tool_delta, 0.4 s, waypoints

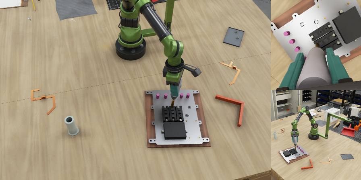R 174 859 662, 17 98 -6, -34 0 -94, 40. Camera 1033, 0 79 61, 100 0 0

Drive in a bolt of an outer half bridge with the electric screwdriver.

R518496474500499499490
